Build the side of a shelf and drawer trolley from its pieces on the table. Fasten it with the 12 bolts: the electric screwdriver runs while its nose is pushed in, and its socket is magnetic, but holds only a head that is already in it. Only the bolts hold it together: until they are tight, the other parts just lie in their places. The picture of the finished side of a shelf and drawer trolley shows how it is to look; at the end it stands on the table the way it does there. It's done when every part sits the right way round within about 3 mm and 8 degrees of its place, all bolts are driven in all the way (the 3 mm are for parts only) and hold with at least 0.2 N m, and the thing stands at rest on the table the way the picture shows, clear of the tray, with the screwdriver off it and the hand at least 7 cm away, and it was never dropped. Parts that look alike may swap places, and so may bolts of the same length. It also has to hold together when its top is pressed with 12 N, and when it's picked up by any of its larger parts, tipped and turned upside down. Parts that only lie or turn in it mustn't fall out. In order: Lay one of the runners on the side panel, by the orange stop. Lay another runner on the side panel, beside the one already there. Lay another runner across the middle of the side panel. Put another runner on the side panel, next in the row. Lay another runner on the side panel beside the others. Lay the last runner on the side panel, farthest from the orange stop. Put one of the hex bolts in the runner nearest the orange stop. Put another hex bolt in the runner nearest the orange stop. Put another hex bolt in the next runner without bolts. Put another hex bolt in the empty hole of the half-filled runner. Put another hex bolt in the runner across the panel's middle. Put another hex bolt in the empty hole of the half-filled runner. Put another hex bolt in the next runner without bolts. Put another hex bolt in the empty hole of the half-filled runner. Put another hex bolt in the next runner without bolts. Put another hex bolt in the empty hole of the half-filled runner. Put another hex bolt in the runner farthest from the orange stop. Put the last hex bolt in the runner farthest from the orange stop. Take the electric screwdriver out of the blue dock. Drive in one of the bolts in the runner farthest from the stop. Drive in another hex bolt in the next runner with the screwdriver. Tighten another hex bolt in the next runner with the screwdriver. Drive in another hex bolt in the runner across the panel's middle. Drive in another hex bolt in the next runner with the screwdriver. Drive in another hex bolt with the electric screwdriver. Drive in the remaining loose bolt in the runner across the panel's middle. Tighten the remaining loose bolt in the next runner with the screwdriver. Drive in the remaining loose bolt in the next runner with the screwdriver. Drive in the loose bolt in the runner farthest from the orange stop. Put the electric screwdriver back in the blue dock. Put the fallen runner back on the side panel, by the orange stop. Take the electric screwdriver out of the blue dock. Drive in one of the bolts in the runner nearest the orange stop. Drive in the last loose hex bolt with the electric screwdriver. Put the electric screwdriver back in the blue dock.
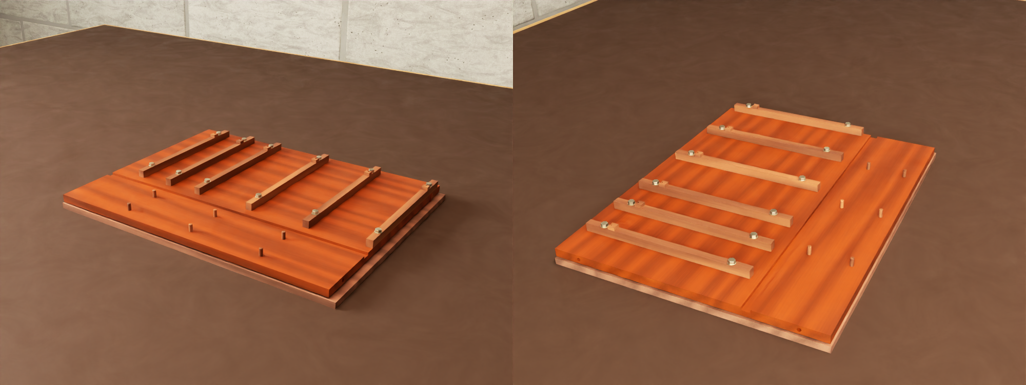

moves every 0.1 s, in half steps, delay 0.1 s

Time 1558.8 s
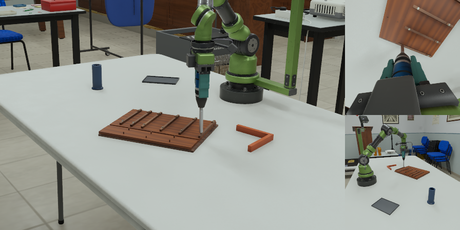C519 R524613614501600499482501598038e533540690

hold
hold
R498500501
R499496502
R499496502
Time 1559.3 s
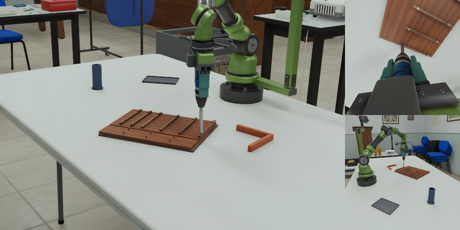C519 R524613614501600499482501598038e533539691

hold
hold
hold
hold
hold
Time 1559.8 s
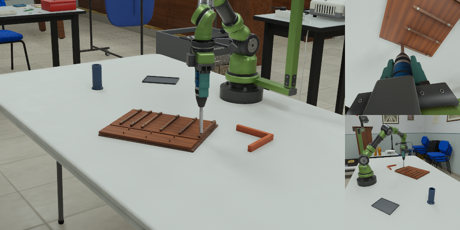C519 R524613614501600499482502598038e533539691

hold
hold
hold
hold
hold
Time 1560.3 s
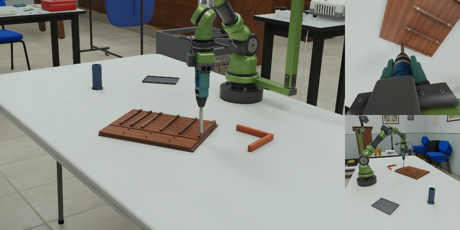C519 R524613614501600499482502598038e533539691

hold
hold
hold
hold
hold
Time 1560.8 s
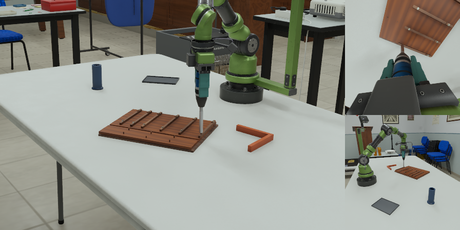C519 R524613614501600499482501598038e533539691

hold
hold
R500504500
R500508500
R499510502
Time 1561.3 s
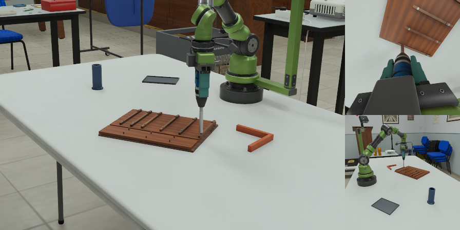C519 R524613614501600499483501598038e533539690

R499510502
hold
hold
hold
R499508502
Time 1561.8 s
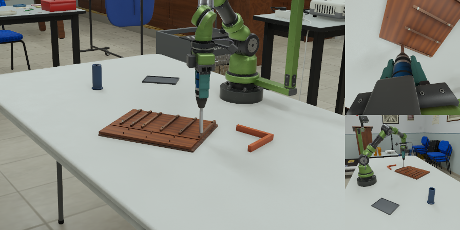C519 R524614614501600499482501598038e533539690

hold
R499510502
hold
hold
hold
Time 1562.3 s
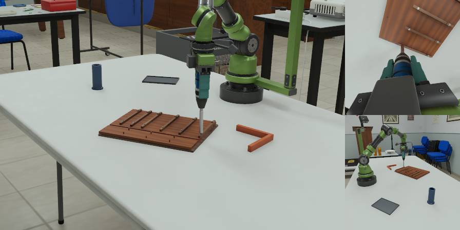C519 R524614614501600499482501598038e533539690

hold
hold
hold
hold
hold
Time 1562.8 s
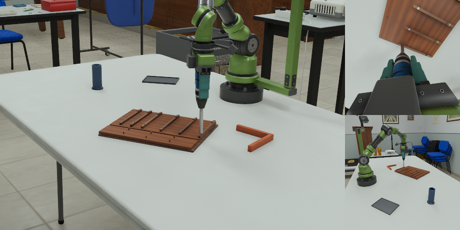C519 R524614614501600499482501598038e533539690

hold
hold
hold
R499508502
hold
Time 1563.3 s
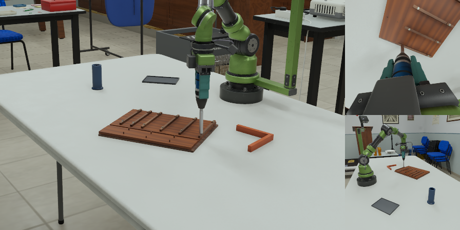C519 R524614614501600499482501598038e533539690

hold
R499508502
hold
R499510502
hold
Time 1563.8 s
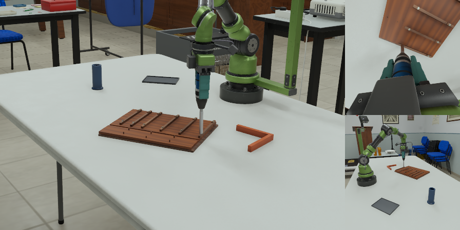C519 R524614614501600499482501598038e533539690

hold
hold
R498508501
hold
hold
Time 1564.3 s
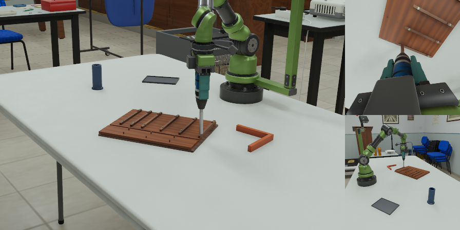C519 R524615614501600499482501598038e533540690

R499510502
R499508502
hold
hold
hold
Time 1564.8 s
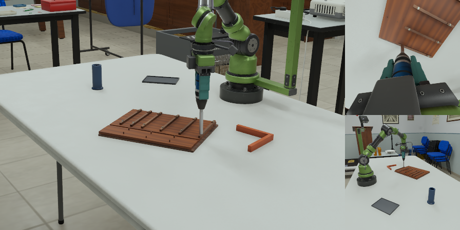C519 R524615614501600499482501598038e533540690

hold
hold
hold
hold
hold
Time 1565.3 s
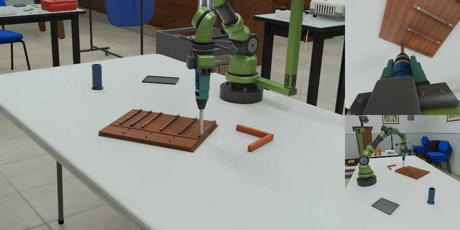C519 R524615614501600499482501598038e533540690

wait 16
R498506501
R498504501501494502500
R499502502501490502500
R499500502
R498498501
R498498501
R498496501
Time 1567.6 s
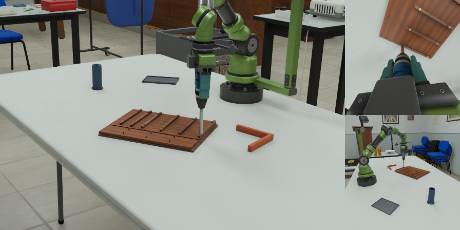C519 R524614614501600499478501598038e533540690

hold
R498492499
hold
R500492500
hold
R499494502
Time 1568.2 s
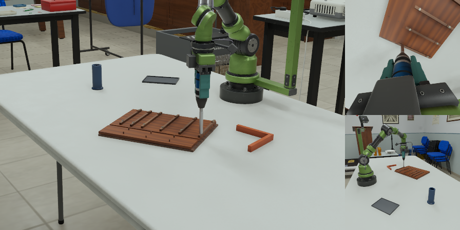C519 R524613614500600499478501598038e533539690

hold
hold
hold
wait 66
R500490500500504500500
R500480500500508500500
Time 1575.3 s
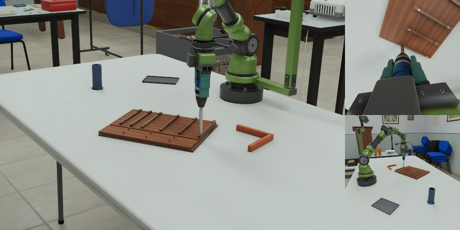C519 R524613614500600500478500598038e534539690

R491466504500508500500
R475452508
R449458519
R424476533499500502500e479500525
R409488543501500502500
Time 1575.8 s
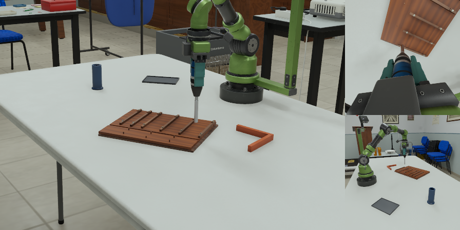C519 R518604616500600499482501598038e534537692

R408490547501498502500
R413490553
R419486554
R420484557501500502500
R420486559
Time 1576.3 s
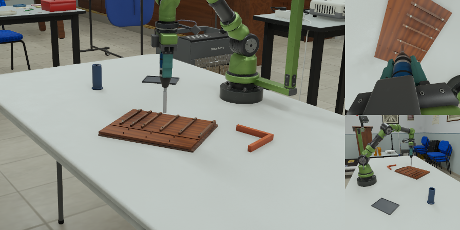C519 R494602630498600500482500598038e528537700

R422490564501498502500
R425492569e480502536
R427492571501500502500
R426492573501500502500
R432490575
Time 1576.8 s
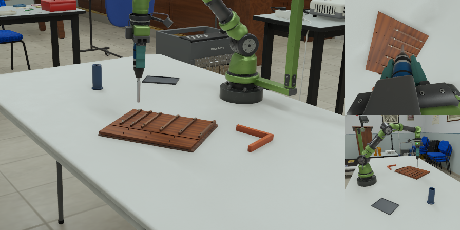C519 R473599647496600501481499598038e523538709

R439488577501500502500
R443488578
R445488578501498502500
R448490583e488504536
R449486588
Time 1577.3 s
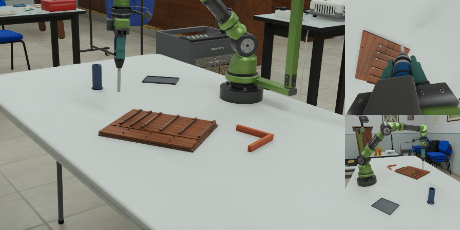C519 R456597668495600501480498598038e520538717

R452486591501500502500
R456488594
R458490594
R459490595499498502500
R464490592
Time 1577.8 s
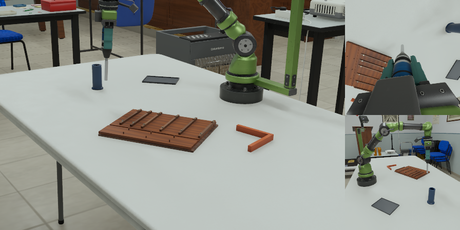C519 R442594696493600501479497598038e517540728

R467488590501500502500
R472488594e490512535
R475490599
R478490602501498502500
R480490602
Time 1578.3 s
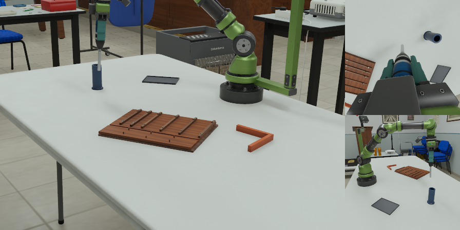C519 R434591722492600502479497598038e515543737

R481490599
R482492595
R486492581501500502500
R488492567
R493494542
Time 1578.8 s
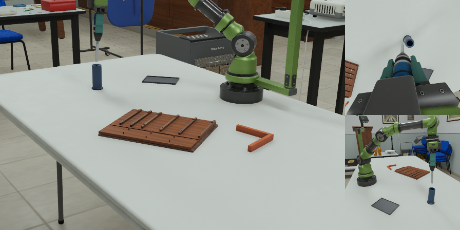C519 R429589745490599502478496597038e512548743

R498498516
hold
hold
hold
hold
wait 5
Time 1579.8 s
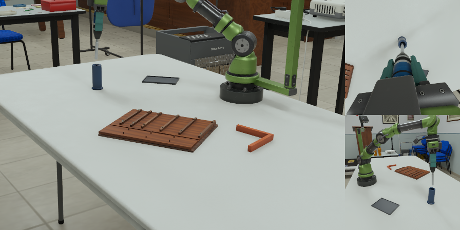C519 R428589750490599502478495597038e510550744

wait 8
R499508502501500498500
R499528504
R497542503499500496500
R495544503498500493500
R493546504498500493500
R493546504499500496500
